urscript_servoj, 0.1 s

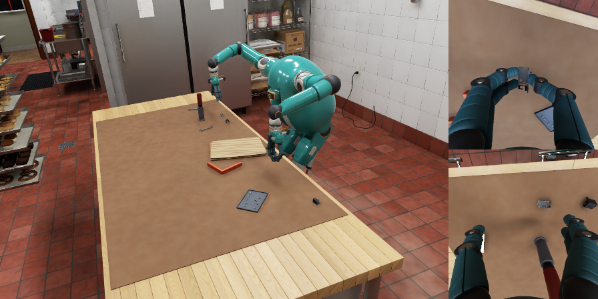R joints 88 108 -64 119 103 -80 -56, 408 -400 892, 0 0 -100, 0 100 0, 126, tips 0 -75 146, 12 74 147, -12 74 147. L joints 20 110 -11 93 -72 72 105, 422 543 848, 0 0 -100, -16 99 0, 12, tips 0 15 145, 12 -14 146, -12 -14 146. Torso joints 390. Base. Camera 1119 1900 1669, -27 -85 -45, -94 34 -7
servoj([1.5339, 1.8878, -1.1188, 2.0738, 1.7935, -1.3978, -0.9730]) # right
rq_move(0) # right
set_thumb([0.000, -0.075, 0.146]) # right
set_index([0.012, 0.074, 0.147]) # right
set_middle([-0.012, 0.074, 0.147]) # right
servoj([0.3488, 1.9132, -0.1868, 1.6309, -1.2595, 1.2636, 1.8306]) # left
rq_move(230) # left
set_thumb([0.000, 0.015, 0.145]) # left
set_index([0.012, -0.014, 0.146]) # left
set_middle([-0.012, -0.014, 0.146]) # left
set_torso([0.390])
set_base([0.000, 0.000, 0.0000])

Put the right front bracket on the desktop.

servoj([1.5372, 1.8906, -1.1161, 2.0735, 1.7960, -1.4012, -0.9752]) # right
servoj([0.5740, 1.7433, -0.2155, 1.6490, -1.4338, 1.4512, 1.5459]) # left
rq_move(255) # left
set_thumb([0.000, 0.005, 0.141]) # left
set_index([0.012, -0.007, 0.144]) # left
set_middle([-0.012, -0.006, 0.144]) # left
set_torso([0.389])
